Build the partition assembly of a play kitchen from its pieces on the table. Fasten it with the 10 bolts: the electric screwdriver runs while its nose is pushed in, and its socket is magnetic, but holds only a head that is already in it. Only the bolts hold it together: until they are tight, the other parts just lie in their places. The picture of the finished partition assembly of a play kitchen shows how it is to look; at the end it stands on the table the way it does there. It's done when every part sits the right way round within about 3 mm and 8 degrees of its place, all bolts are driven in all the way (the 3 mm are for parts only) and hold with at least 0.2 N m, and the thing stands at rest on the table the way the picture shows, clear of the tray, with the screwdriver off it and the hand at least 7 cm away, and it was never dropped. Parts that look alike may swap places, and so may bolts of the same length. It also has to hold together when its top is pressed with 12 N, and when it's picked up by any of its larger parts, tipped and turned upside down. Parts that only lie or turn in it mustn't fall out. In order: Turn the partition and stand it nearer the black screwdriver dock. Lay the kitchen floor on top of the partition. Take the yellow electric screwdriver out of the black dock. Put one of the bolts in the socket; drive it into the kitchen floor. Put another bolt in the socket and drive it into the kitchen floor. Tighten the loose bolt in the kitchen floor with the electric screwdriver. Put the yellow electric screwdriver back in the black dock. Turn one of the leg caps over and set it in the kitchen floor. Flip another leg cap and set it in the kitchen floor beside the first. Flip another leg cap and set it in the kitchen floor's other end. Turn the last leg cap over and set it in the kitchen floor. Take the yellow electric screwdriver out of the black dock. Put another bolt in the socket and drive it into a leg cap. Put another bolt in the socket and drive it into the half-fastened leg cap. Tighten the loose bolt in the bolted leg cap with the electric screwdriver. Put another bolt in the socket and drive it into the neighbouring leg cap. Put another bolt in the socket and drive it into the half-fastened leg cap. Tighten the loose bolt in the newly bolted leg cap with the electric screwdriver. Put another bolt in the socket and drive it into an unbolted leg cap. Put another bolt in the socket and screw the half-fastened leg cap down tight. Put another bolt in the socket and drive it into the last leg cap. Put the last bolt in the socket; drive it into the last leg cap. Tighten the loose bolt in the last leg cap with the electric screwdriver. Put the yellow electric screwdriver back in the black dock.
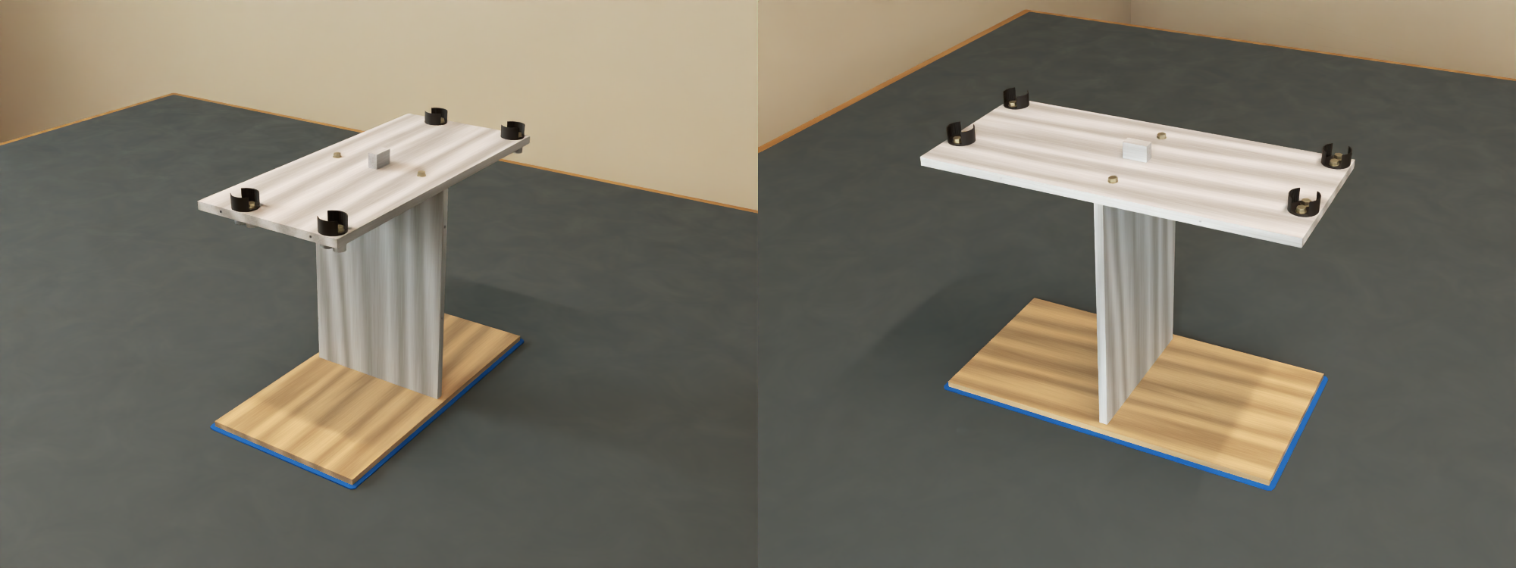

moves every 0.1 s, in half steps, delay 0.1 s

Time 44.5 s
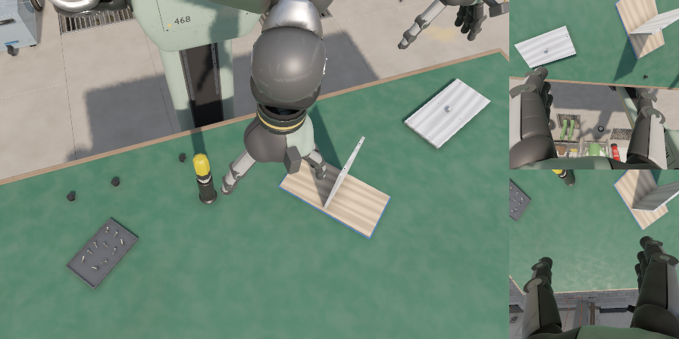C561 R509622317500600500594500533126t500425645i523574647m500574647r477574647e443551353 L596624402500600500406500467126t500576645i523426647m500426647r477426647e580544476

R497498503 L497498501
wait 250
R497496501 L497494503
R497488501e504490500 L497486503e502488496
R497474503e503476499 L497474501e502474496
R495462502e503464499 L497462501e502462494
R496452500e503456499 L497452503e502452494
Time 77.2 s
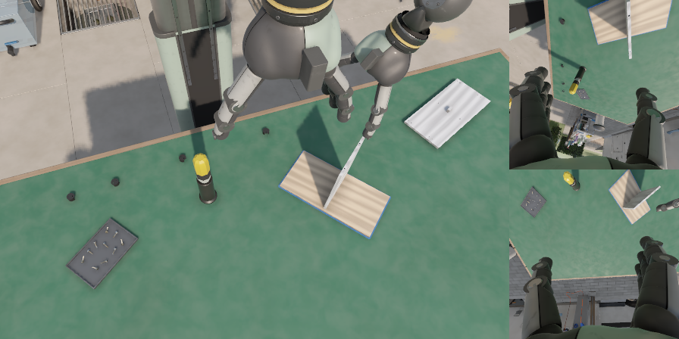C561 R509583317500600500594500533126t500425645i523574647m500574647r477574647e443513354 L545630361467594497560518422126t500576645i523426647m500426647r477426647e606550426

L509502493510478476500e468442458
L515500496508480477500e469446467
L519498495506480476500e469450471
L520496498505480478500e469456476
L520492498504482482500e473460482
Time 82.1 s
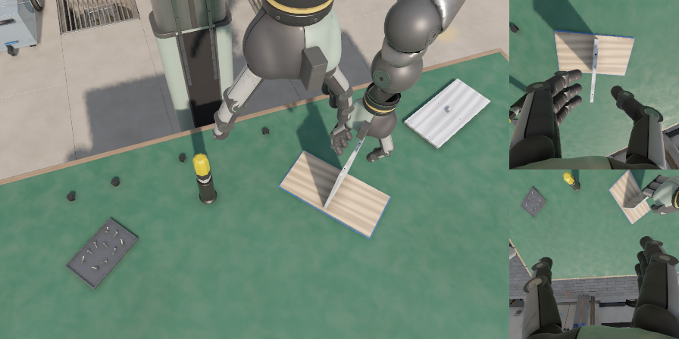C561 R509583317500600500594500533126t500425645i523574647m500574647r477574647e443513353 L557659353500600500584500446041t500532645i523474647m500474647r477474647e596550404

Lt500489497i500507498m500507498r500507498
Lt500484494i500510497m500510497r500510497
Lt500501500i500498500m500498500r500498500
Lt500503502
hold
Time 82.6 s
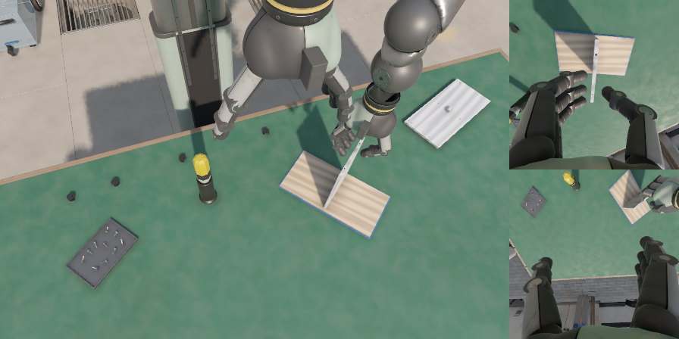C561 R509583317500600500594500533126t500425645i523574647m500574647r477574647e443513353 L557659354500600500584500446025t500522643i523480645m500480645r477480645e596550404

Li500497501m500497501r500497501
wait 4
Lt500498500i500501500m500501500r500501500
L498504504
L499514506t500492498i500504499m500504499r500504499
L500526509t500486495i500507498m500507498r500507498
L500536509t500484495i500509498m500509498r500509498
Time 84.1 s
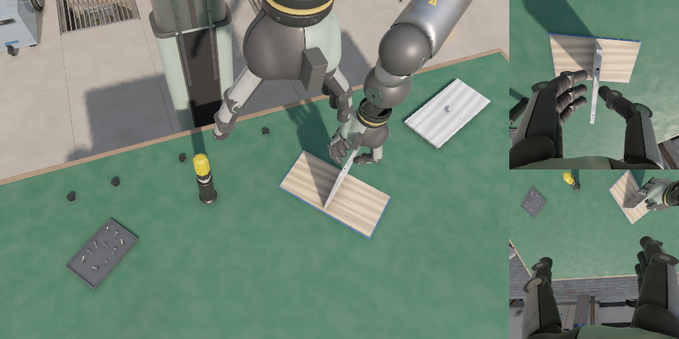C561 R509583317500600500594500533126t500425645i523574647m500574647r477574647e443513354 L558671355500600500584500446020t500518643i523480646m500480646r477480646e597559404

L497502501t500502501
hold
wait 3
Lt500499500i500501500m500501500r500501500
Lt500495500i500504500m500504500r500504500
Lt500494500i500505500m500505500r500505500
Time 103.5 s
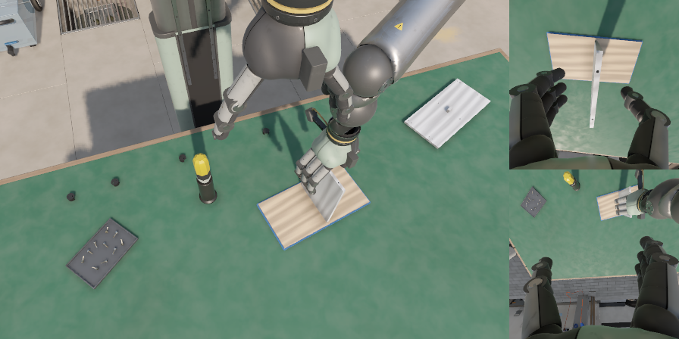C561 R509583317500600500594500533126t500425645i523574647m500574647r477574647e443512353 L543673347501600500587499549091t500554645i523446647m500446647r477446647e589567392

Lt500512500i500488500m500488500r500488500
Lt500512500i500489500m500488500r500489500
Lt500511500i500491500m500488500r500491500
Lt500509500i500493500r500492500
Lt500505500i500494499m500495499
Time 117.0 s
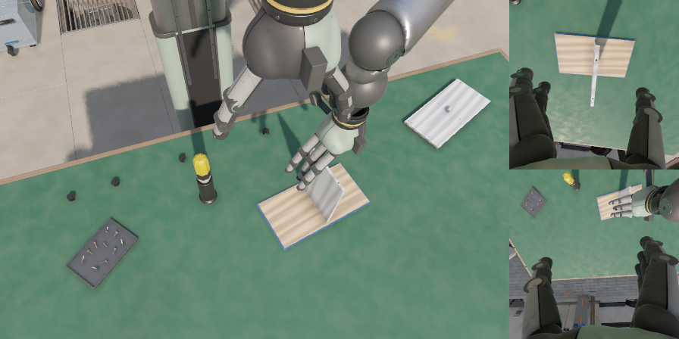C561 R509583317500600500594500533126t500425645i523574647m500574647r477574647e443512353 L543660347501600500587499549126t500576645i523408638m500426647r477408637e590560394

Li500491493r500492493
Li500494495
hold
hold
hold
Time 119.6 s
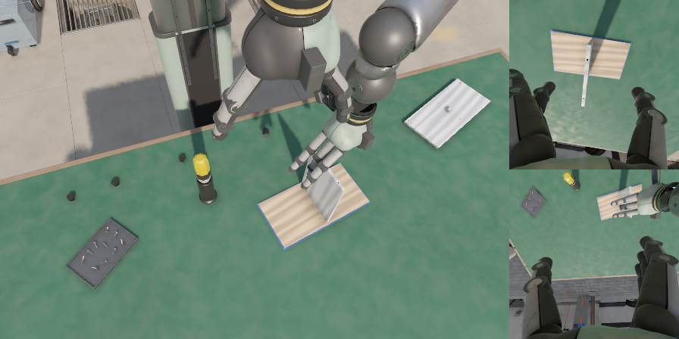C561 R509583316500600500594500533126t500425645i523574647m500574647r477574647e443512353 L548661350499600500583501556115t500567646i523400631m500435647r477398629e593561398

L576508555498464506500t500492499m500510500
L583512560498462506500t500493499m500511500
L582520562498462504500t500494500m500512500e541514590
Re502498494 L580524561502460501500t500493500m500512499
L577528558502462501500t500493500m500512494
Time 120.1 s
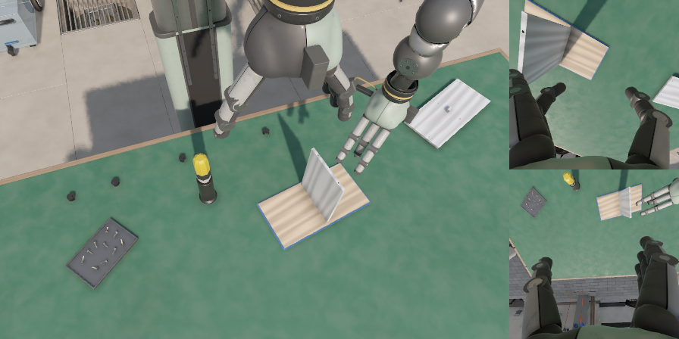C561 R509582317500600500594500533126t500425645i523574647m500574647r477574647e443512353 L569665365495600497559505581089t500557645i523400631m500451647r477398629e607564423

L578530560502462501500t500492500m500511490
L579526559503462499500t500491500m500511486e514510574
Re507504499 L579530558503462499500t500491497m500510489
L576528557503462499500t500491494m500510494
L576530557503462499500t500491491m500510498
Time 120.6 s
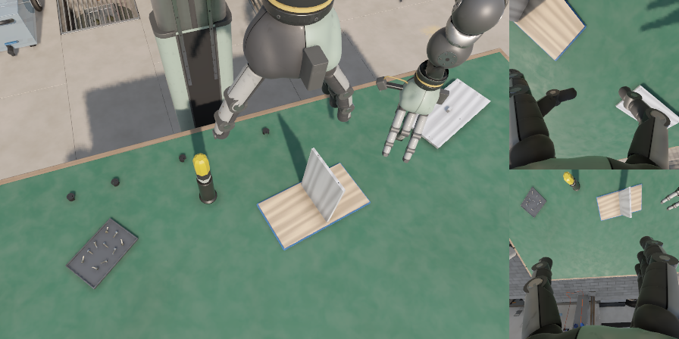C561 R509583317500600500594500533126t500425645i523574647m500574647r477574647e443513354 L592673381496600497526504597059t500546644i523400631m500469632r477398629e612568445

L577534558503462499500t500491488m500506499
L579532559501462498500t500490488m500506499
L577530560501464498500t500490492m500505500
L577530560503464499500t500492496
L577532560503462499500t500493499m500503500
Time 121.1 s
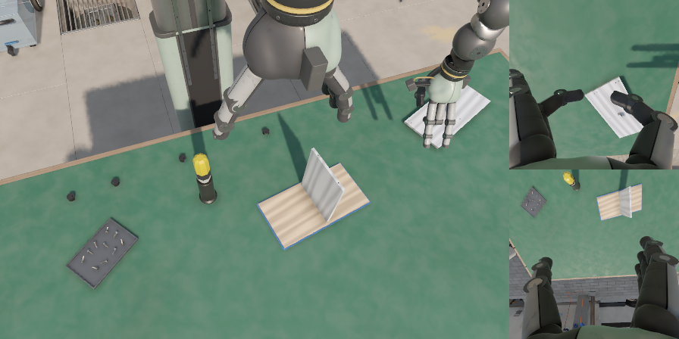C561 R509583317500600500594500533126t500425645i523574647m500574647r477574647e443513353 L616684399497600499486501599033t500530628i523400631m500480631r477398629e612572462

L576532557502462496500t500494501
L577532558503462497500t500494501
L577532558503462499500
L579532559501462498500t500496500
L574530556502466496500t500499499i500498498m500504499r500500501
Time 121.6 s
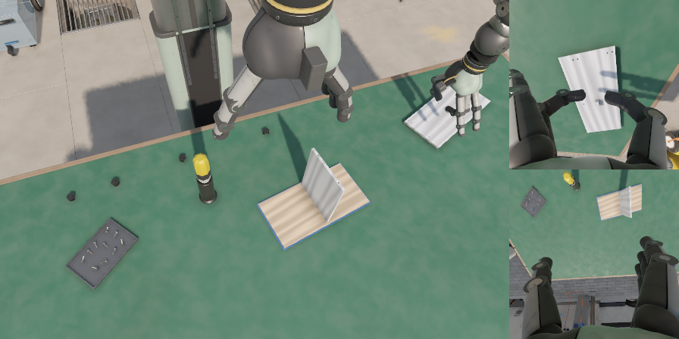C561 R509583317500600500594500533126t500425645i523574647m500574647r477574647e443513353 L638694414498600500452499588024t500523629i523400631m500481631r477398629e611574466

L564526549502470496500t500497498i500501501m500508497r500502502
L547518538501476498500t500495497i500504504m500510495r500506505
L530512526501484498500t500499500i500496496m500497501r500499500
L518504514501490498500i500496496r500498498
L506500507
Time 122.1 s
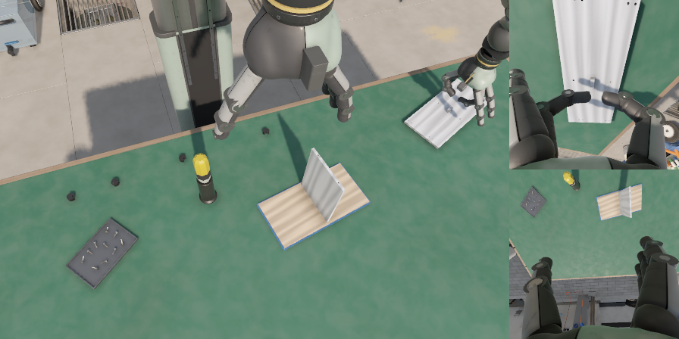C561 R509583317500600500594500533126t500425645i523574647m500574647r477574647e443513353 L650699423499600501436499577016t500520628i523401632m500486629r477400631e612576464

hold
hold
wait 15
L497498501
L499504502
L499514502
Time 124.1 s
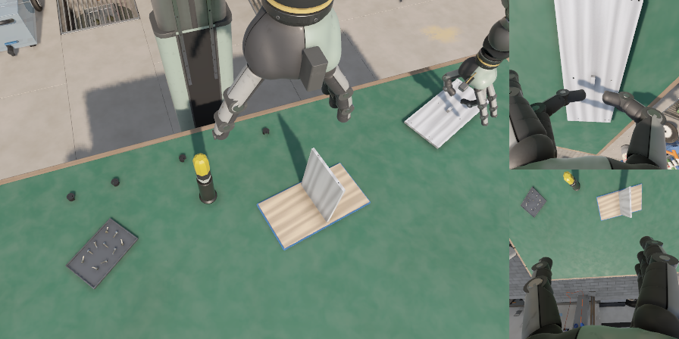C561 R509583317500600500594500533126t500425645i523574647m500574647r477574647e443513353 L650699423499600501435499576022t500521629i523398629m500481631r477398629e612577464

L501528503
L503536503
L503538503498500499500
L502534501
L499524502
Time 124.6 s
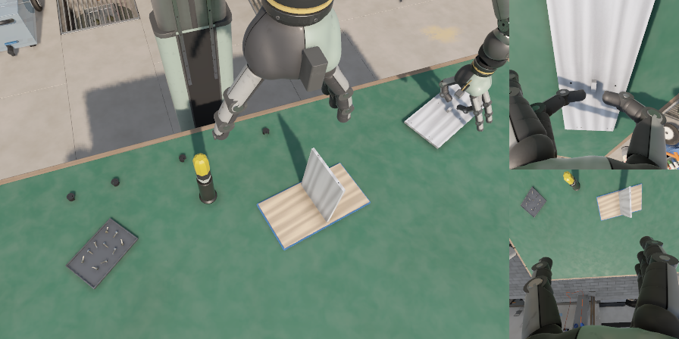C561 R509583316500600500594500533126t500425645i523574647m500574647r477574647e443513353 L651707424499600501435499576022t500521629i523398629m500481631r477398629e612580459

L497516501
L497510503
hold
L497498501
L497498501
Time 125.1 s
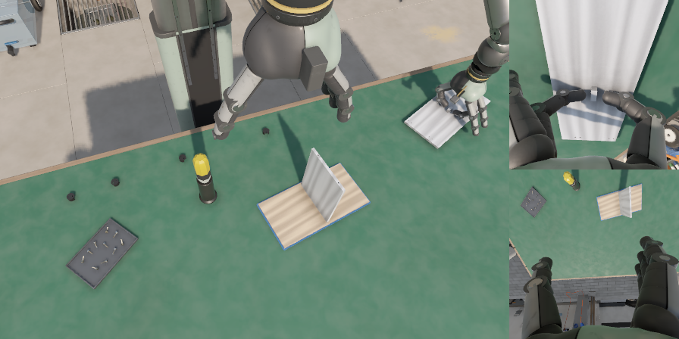C561 R509583317500600500594500533126t500425645i523574647m500574647r477574647e443513353 L652713424499600500435499576022t500521629i523398629m500481631r477398629e611583456

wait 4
Lt500498500m500502500
Lt500494500m500505500
Lm500505500
Lm500505500
Lt500497500m500505500
Lt500498500m500505500
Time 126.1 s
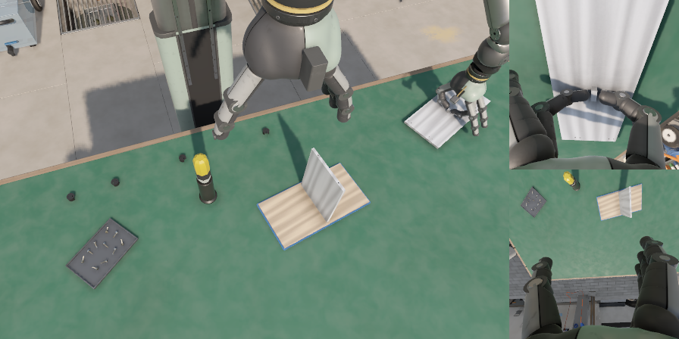C561 R509583317500600500594500533126t500425645i523574647m500574647r477574647e443513353 L652713424499600500435499576012t500515629i523398629m500486631r477398629e611583456

Lt500497500m500505500
Lt500496500m500503500
Lt500496500m500500499
Lt500496500
Lt500500499i500500501m500504498r500501501
Lt500499498i500503503m500508496r500503503
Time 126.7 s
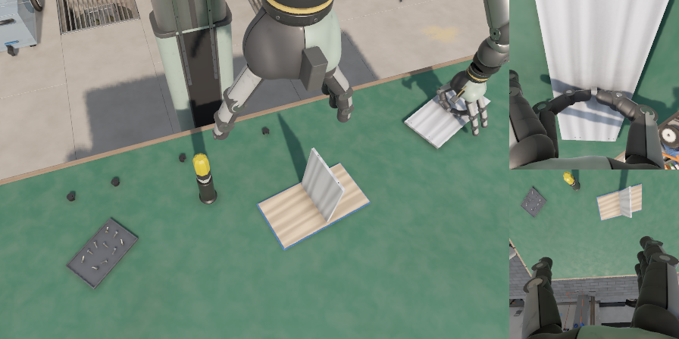C561 R509583317500600500594500533126t500425645i523574647m500574647r477574647e443513353 L651712424499600501435499576005t500511629i523398629m500489631r477398629e611583456

Lt500498497i500506505m500511495r500505505
Lt500497498i500506505r500506505
L497498501t500496498i500506505r500506505
Li500506505r500506505
Li500507505r500507505
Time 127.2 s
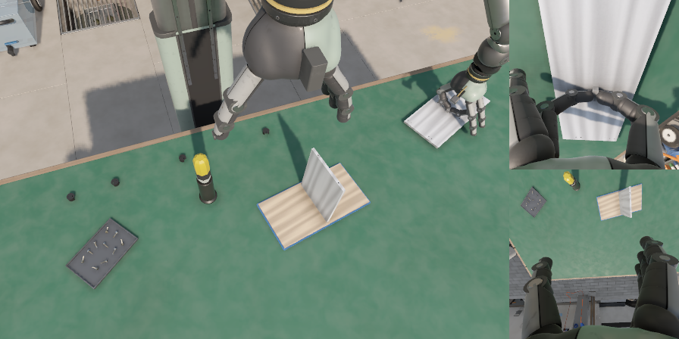C561 R509583317500600500594500533126t500425645i523574647m500574647r477574647e443513353 L652712424499600501435499576002t500512628i523404635m500492630r477404635e611583456

Li500507505
Li500506504r500505504
Li500506504r500506503
Li500504502r500505503
hold
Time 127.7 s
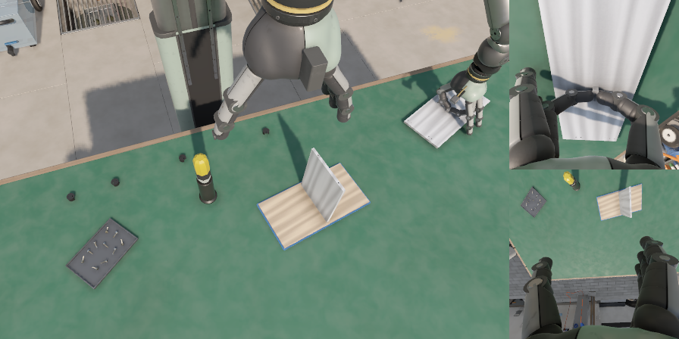C561 R509583317500600500594500533126t500425645i523574647m500574647r477574647e443513353 L652712424499600500435499576002t500512628i523413641m500492630r477413641e611583456

Li500501501r500505502
Li500503502r500504502
Li500503501
L497496501i500499499r500504502
L497490501i500499499r500503501
L497480501i500502501
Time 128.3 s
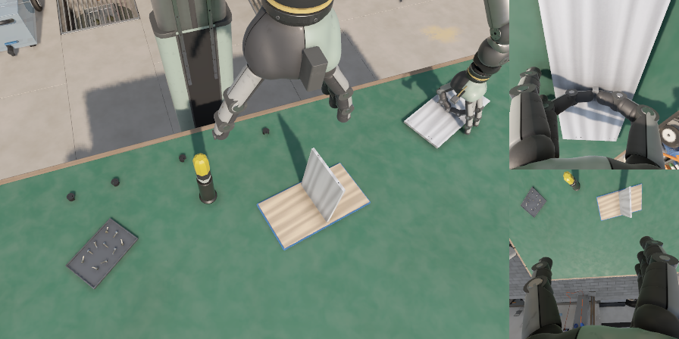C561 R509583317500600500594500533126t500425645i523574647m500574647r477574647e443513353 L652712424499600501435499576002t500512628i523418643m500493630r477419644e611583456

L498472499t500495498m500508496r500502500
L498468499
L497470501t500495497i500502501
L497478501
L497488501
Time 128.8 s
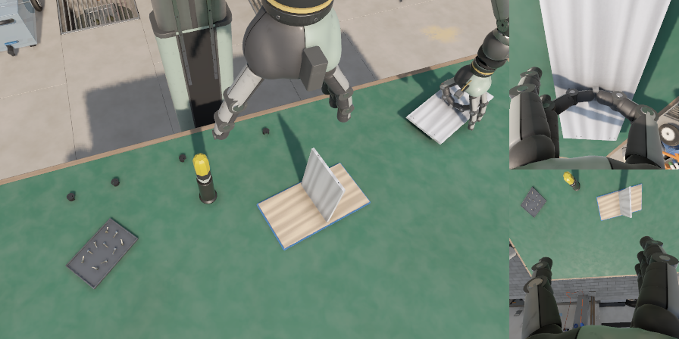C561 R509583317500600500594500533126t500425645i523574647m500574647r477574647e443513353 L652706424500600500435499576001t500512629i523419644m500493631r477423645e612580460

L497494501i500501500
hold
Li500501500
Li500502501
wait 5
Lm500509495
hold
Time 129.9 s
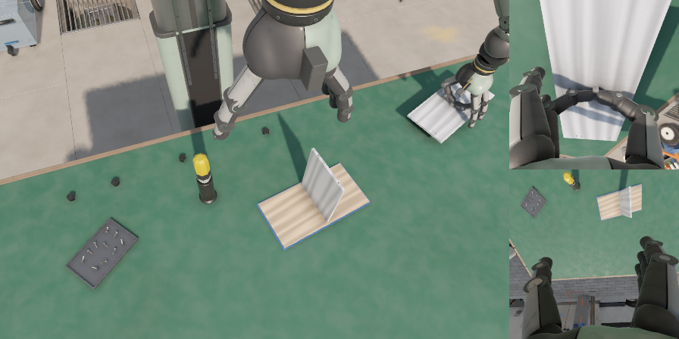C561 R509583317500600500594500533126t500425645i523574647m500574647r477574647e443513353 L652705424499600500435499576001t500512629i523422645m500493631r477423645e612579461

hold
hold
hold
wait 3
B499501500
B495508500
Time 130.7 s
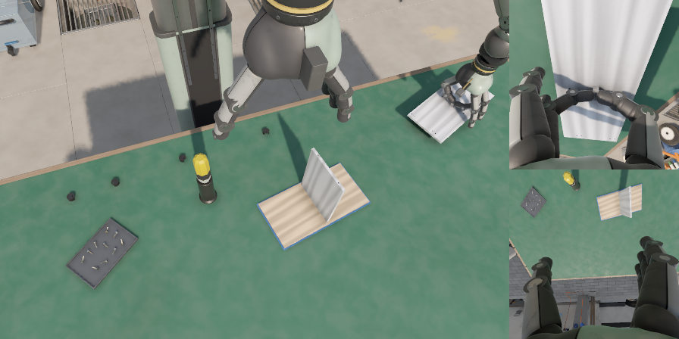C561 R509583317500600500594500533126t500425645i523574647m500574647r477574647e443513353 L652705424499600501435499576001t500512629i523422645m500493631r477423645e612579461

B488520500
B480532500
B475541500
B474542500
B477538501
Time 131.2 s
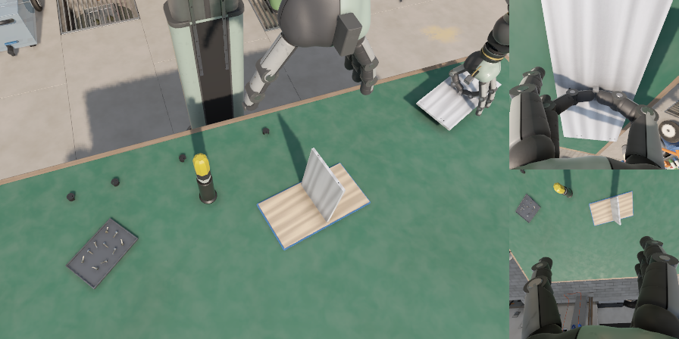C561 R522582334500600500594500533126t500425645i523574647m500574647r477574647e456512369 L665705440499600500435499576001t500512629i523422645m500493631r477423645e624579477

Lm500509494 B483528501
B492514500
hold
hold
Lt500495497
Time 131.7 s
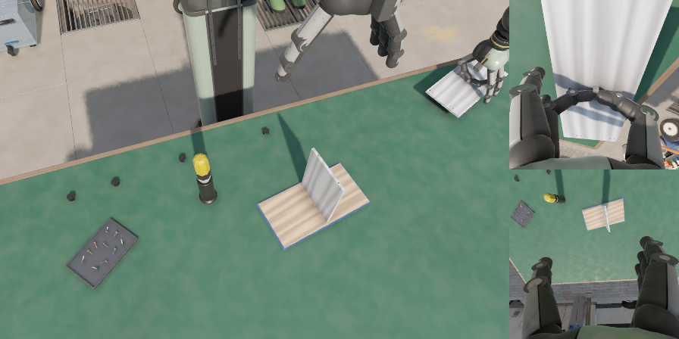C561 R527583338500600501594499533126t500425645i523574647m500574647r477574647e461513375 L669705446500600501435499576001t500512629i523422645m500493631r477423645e630579483

hold
hold
hold
hold
hold
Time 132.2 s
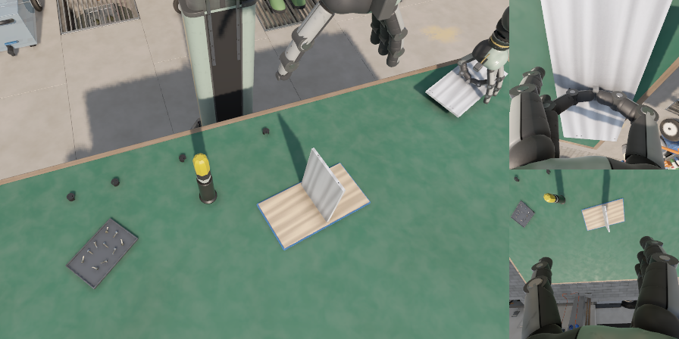C561 R528583340500600500594500533126t500425645i523574647m500574647r477574647e462513376 L670705447499600500435499576001t500512629i523422645m500493631r477423645e630580483

hold
hold
hold
hold
hold
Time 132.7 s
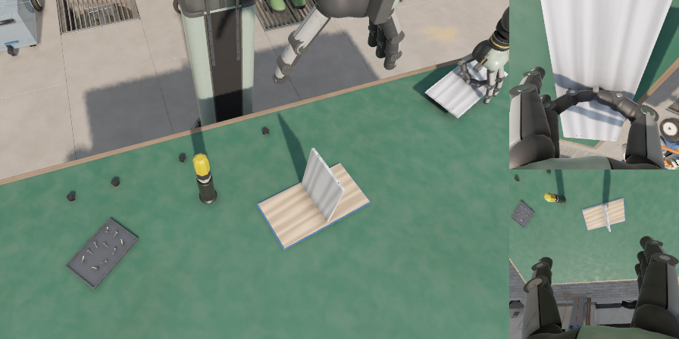C561 R528583339500600500594500533126t500425645i523574647m500574647r477574647e461513376 L670705446499600500435499576001t500512629i523422645m500493631r477423645e630579483

hold
hold
hold
hold
hold
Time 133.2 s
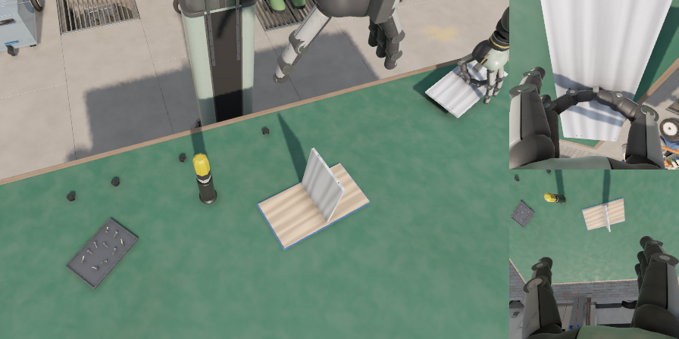C561 R527583339500600500594500533126t500425645i523574647m500574647r477574647e461513376 L670705446499600500435499576001t500512629i523422645m500493631r477423645e630579483

hold
hold
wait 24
Lm500509493
hold
hold
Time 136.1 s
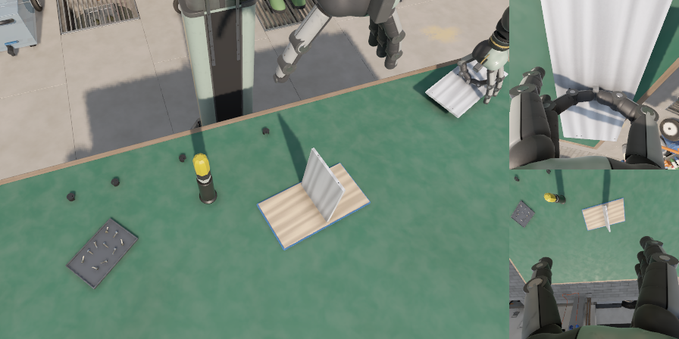C561 R528583339500600500594500533126t500425645i523574647m500574647r477574647e461513376 L670705446499600500435499576001t500512629i523422645m500493631r477423645e630579483

Lm500509494
hold
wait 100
Lm500508495
hold
hold
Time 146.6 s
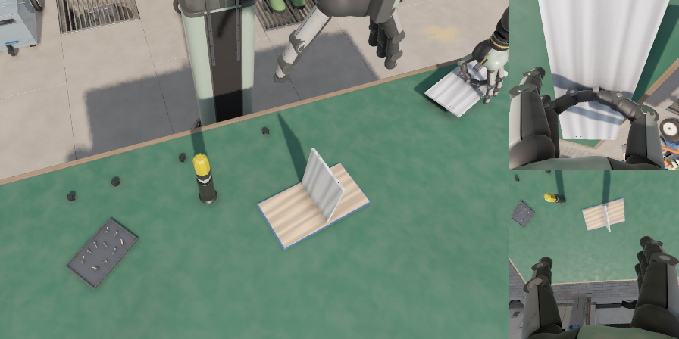C561 R528583339500600500594500533126t500425645i523574647m500574647r477574647e461513376 L670705446499600500435499576001t500512629i523422645m500493631r477423645e630579483

hold
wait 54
R496502505501502498500 L494494499
R495508507502506495500 L488492493
R492516508507514490500e469506480 L478486481499502502500
R489528510512520483500e446512470 L463480471
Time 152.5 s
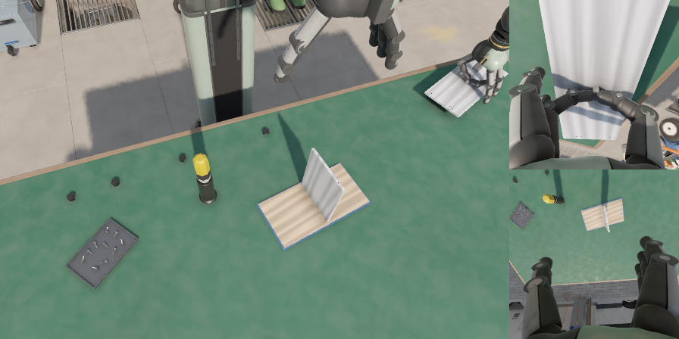C561 R528584340503600502595497530126t500425645i523574647m500574647r477574647e457513373 L669705445499600500435499576001t500512629i523422645m500493631r477423645e630579484

R487538514517526477500 L451474461501502503500
R488546519518532473500 L446470454501504503500
R488552519519536471500 L441468450500504504500
R489552521520538469500 L441468450500504504500
R490550524522536470500 L443468451500504504500
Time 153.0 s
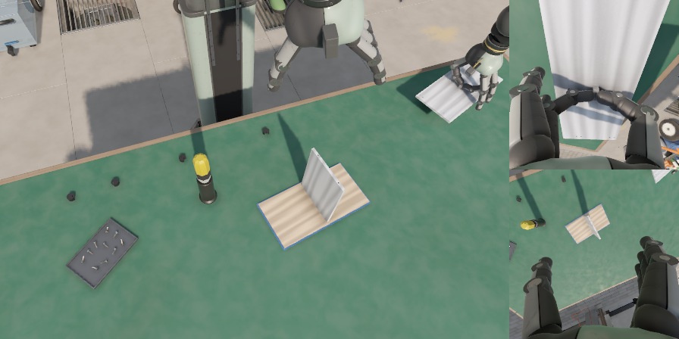C561 R526595344524596512597475503126t500425645i523574647m500574647r477574647e437525361 L657698435496600501437497578001t500512629i523422645m500493631r477423645e630577484

R490550524522536470500e408584471 L440468452500504504500
R490550524520536469500 L441468450501504503500
R490552524520538469500 L439468449501504503500
R488556523521538472500 L439468449500504504500
R488552523521536472500 L441468450500504504500
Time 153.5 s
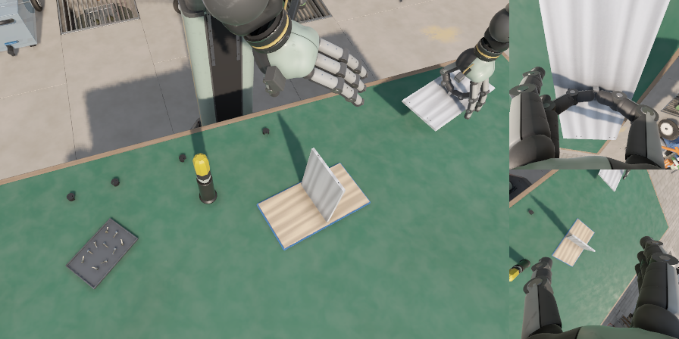C561 R525609350554583515581453464126t500425645i523574647m500574647r477574647e411548354 L641690421494600501440495580001t500512629i523422645m500493631r477423645e631576479

R489552526520536469500 L441468450501504503500e501492459
R489552526520538469500 L440468452501504503500
R488552523519538471500 L441468450499504502500
R490552524518536473500e448566530 L441468450498504504500
R491552526521536472500 L440468452500504504500
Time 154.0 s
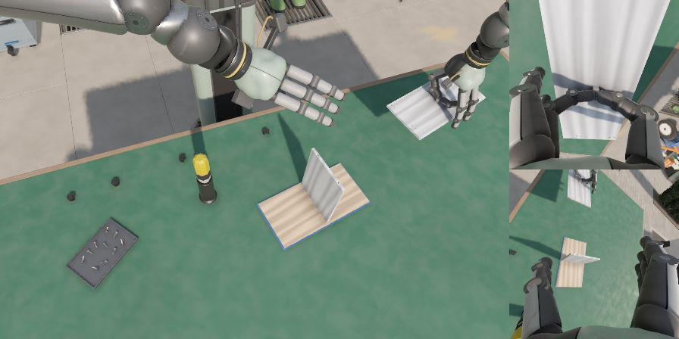C561 R523625356580561504544446428126t500425645i523574647m500574647r477574647e389574360 L623681405491600502444493583001t500512629i523422645m500493631r477423645e631574468

R491552526521538472500 L441470450499504502500
R489552526520538474500 L439470449499504502500
R490550528520538474500e478572530 L439466449499504502500
R492552529520540474500 L439466449499504502500e489494445
R492550527520540474500 L438468451499504502500
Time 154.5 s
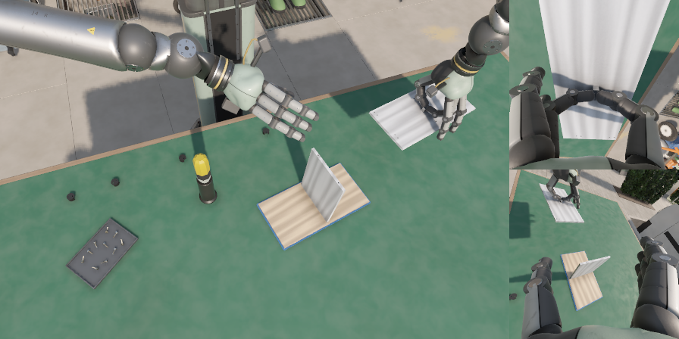C561 R521638362589543485507455411126t500425645i523574647m500574647r477574647e382589368 L609674392489599501447493584001t500512629i523422645m500493631r477423645e629573458

R493548525520540474500 L441468450498504504500
R495550526520540474500 L442472453498504504500
R494548528519540476500 L443470451499504502500
R495546526519540476500 L440470452499506502500e476486439
R496544524517540477500 L438468451
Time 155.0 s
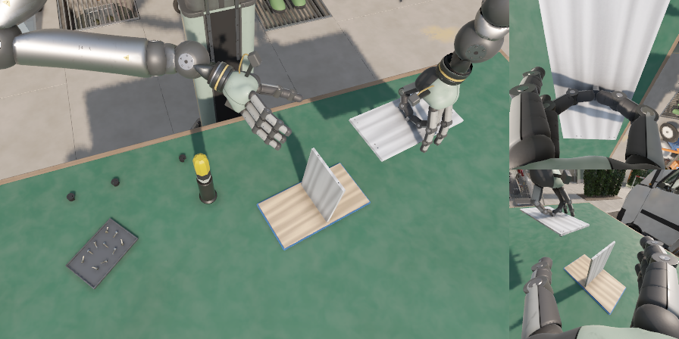C561 R519653369586527456460480410126t500425645i523574647m500574647r477574647e387619381 L591666377486599501451492587001t500512629i523423645m500493631r477423645e624570440

R497538523516536479500e550590555 L438468451497504501500
R497530521512530483500 L438470451497504501500e467482440
R500520515507522488500e536550538 L438472451498504499500e462470437
R500512509506514492500 L436476452500504500500
R500504504 L434478456501504498500
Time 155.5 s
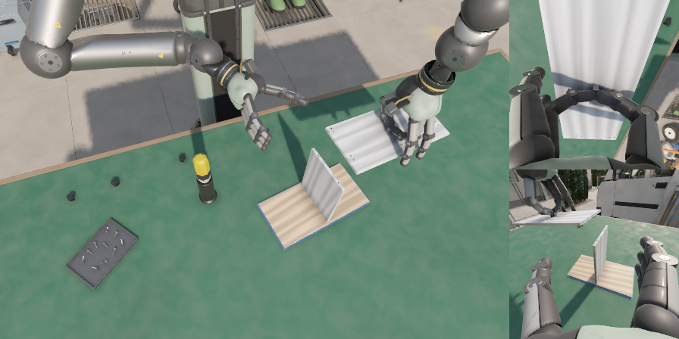C561 R518661374575522438437498423126t500425645i523574647m500574647r477574647e396634392 L576658364486599500454493589001t500512629i523422645m500493631r477423645e617565427

L433474453
R499500502 L432480455500502496500e442480438
L431480459499500493500e434464436
Re503500499 L427478462498498490500
R498498504 L431482472499496488500e433482449
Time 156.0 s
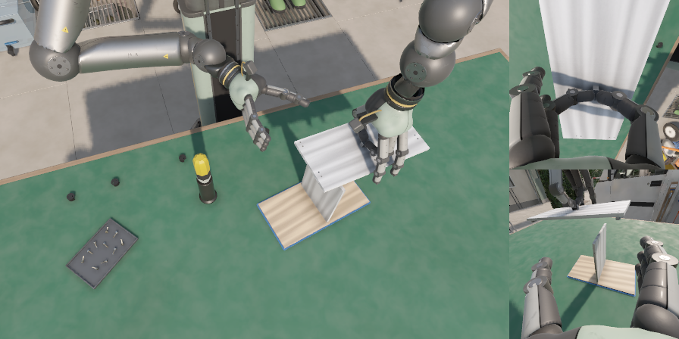C561 R518662374574521436435500424126t500425645i523574647m500574647r477574647e397635393 L558653352489599501456494589001t500512629i523423645m500493631r477423645e603560411

L436486481497494486500
L450484485497494488500
L466492494497494492500e458488477
L481494498498496495500
hold
